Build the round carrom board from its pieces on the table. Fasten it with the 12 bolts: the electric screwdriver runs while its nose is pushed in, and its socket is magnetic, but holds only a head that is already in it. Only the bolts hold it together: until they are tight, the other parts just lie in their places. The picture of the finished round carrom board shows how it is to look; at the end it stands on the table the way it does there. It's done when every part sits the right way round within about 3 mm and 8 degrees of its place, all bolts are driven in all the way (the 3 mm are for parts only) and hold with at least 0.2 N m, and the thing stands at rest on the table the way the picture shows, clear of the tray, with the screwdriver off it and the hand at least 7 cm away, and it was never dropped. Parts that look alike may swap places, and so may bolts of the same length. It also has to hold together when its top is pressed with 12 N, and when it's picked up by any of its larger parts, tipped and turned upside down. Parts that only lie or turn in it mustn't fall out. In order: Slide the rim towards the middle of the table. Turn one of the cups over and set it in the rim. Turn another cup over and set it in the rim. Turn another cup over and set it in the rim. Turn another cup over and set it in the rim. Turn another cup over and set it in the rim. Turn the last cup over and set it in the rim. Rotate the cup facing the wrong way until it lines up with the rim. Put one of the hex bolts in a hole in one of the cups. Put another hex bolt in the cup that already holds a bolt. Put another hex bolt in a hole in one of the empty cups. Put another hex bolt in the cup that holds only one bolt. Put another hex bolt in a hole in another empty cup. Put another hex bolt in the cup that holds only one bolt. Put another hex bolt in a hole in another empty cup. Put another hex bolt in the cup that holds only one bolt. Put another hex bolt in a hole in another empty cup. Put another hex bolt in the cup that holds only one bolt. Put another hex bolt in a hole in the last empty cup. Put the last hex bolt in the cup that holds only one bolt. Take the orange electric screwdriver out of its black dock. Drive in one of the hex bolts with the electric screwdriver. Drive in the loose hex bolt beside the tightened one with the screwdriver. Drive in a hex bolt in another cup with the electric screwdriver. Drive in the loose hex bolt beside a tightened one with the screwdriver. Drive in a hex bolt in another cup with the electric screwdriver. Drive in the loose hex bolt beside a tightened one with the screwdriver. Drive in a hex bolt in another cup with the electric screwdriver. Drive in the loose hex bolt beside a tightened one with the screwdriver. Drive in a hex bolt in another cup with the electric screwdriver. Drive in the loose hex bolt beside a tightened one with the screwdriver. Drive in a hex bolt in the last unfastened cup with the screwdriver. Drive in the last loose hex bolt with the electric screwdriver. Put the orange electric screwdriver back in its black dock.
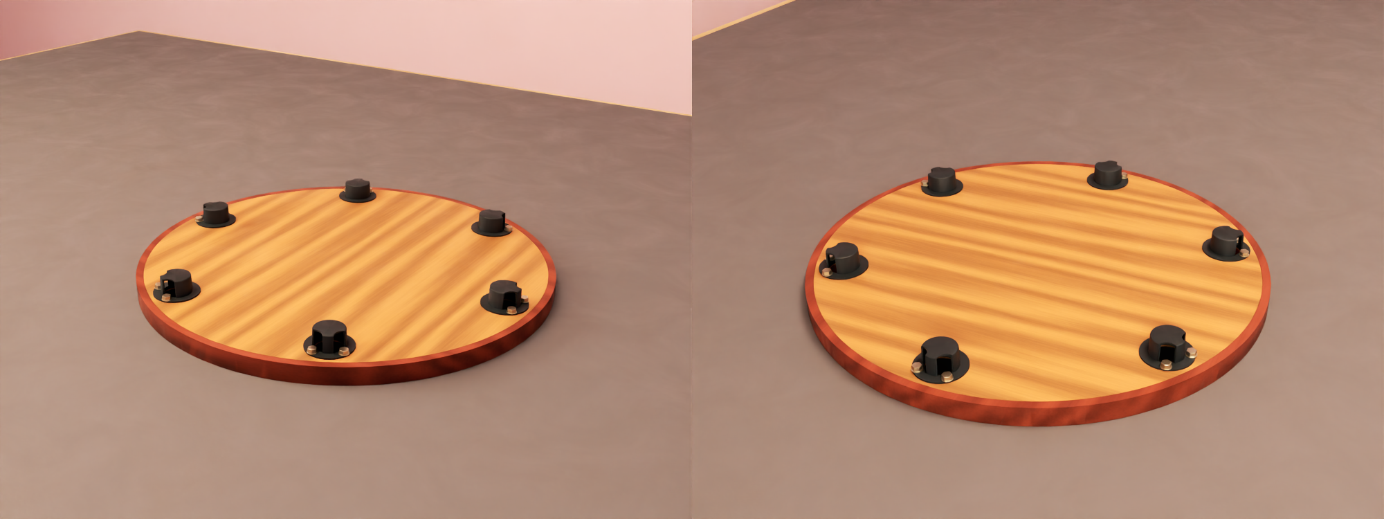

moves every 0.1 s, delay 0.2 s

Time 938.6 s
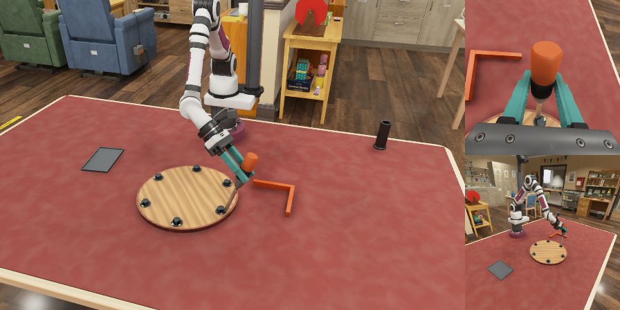C533 R514651449563564456459478411034

R501499500
R501497500
R501495500
R500494500
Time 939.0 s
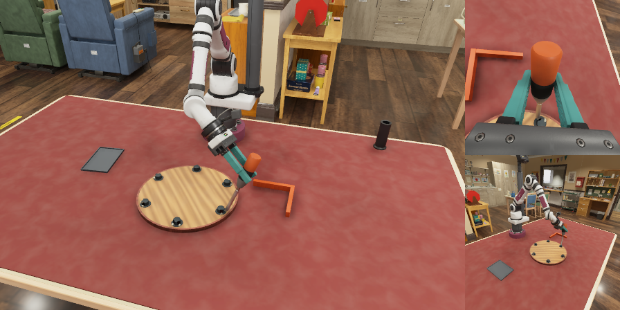C533 R516651449562565456461478411034

R500494500500500499500
R500493500
R503487502
R507478506501498500500
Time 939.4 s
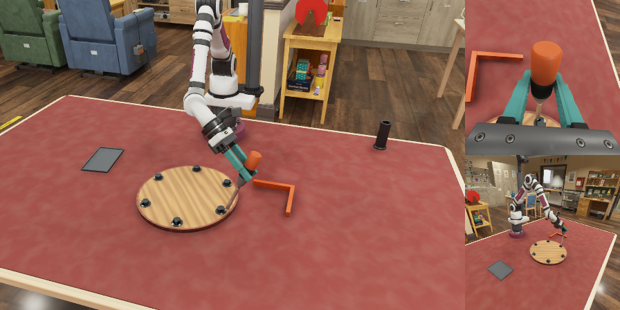C533 R516649449562565456460478411034

R516471514501495499500
R526467521502492498500
R535466527502490497500
R539465531503488497500
